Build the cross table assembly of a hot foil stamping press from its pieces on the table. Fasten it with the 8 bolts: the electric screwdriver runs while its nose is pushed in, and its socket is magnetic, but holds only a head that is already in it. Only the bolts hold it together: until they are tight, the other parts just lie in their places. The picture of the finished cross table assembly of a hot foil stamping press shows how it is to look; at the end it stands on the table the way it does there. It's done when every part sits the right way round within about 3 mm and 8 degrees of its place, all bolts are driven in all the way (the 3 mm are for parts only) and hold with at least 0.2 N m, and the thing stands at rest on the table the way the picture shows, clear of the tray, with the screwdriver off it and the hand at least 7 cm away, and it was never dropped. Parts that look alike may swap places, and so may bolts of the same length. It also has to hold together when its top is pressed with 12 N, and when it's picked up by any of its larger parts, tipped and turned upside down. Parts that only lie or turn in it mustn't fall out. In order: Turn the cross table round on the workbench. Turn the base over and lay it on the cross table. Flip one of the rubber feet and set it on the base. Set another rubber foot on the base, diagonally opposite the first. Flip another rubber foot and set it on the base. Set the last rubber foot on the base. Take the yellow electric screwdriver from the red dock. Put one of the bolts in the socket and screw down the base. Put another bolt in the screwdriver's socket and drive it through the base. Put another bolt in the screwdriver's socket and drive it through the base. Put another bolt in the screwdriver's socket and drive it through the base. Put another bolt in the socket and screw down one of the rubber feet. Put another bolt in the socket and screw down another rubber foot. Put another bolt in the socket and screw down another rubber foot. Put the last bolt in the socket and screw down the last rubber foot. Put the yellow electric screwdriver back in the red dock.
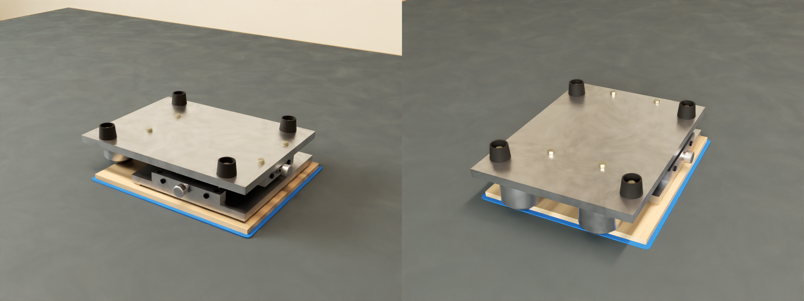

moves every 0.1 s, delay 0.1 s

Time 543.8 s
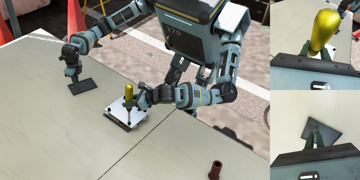C542 R415779568500600499537501593011e451728635 L488740491419550532537501593035e602734500

hold
hold
hold
hold
hold
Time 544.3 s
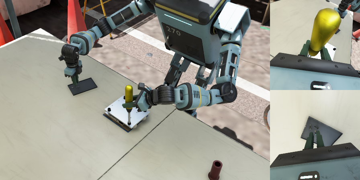C542 R415779568500600499537501593011e451728635 L488741491420550532537501593035e602735500

L500502500
L500503500
L500504500
L500504500500500499500
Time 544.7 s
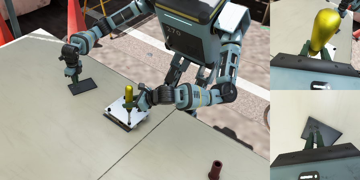C542 R415779568500600499537501593011e451728635 L488742491420550532537501593035e602735500

L499504500
L500504500
L500504500
L500504500500500499500
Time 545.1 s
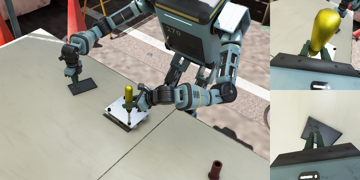C542 R414779568500600499537501593011e451728635 L488742491420551532537501593035e602735500

hold
hold
hold
L500504500
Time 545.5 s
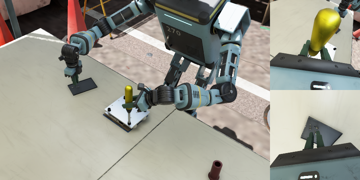C542 R414779568500600499537501593011e451728635 L487742491420551532537501593035e602735500

L500505500
hold
hold
hold
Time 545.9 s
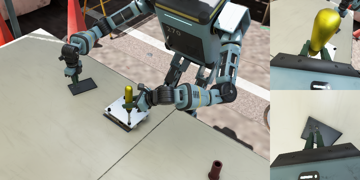C542 R415779568500600499537501593011e451728635 L487743491420551532537501593035e602735500

L500505500
hold
hold
L500505500
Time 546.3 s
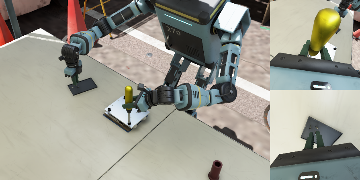C542 R415779568500600499537501593011e451728635 L487743491420551532537501593035e602735500

hold
hold
L500505500
hold
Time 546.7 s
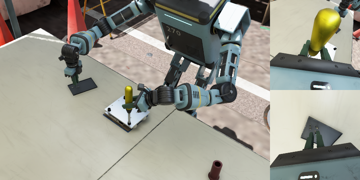C542 R415779568500600499537501593011e451728635 L487743491420551532537501593035e602735501

hold
L500506500
hold
hold
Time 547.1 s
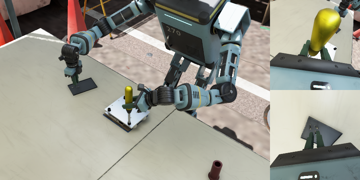C542 R415779568500600499537501593011e451728635 L487743491420551532537501593035e602735501

hold
hold
hold
hold
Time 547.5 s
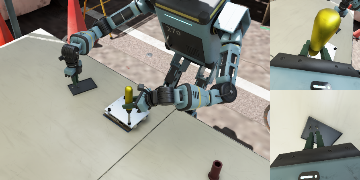C542 R415779568500600499537501593011e451728635 L487743491420551532537501593035e602735501

L500506500
hold
hold
hold
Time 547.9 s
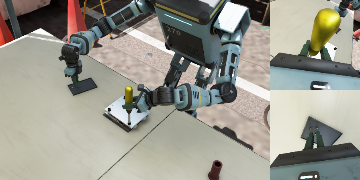C542 R415779568500600499537501593011e451728635 L487743491420551532537501593035e602735501

hold
hold
hold
hold
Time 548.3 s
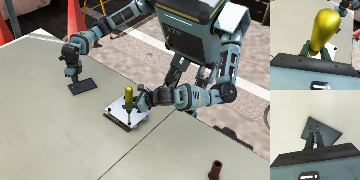C542 R415779568500600499537501593011e451728635 L487744491420551532537501593035e602735501

hold
L500506500
hold
hold
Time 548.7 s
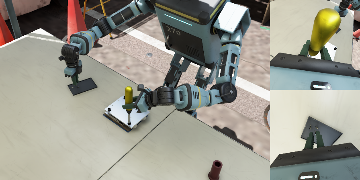C542 R415779568500600499537501593011e451728635 L487744491420551532537501593035e602735501

hold
hold
hold
hold
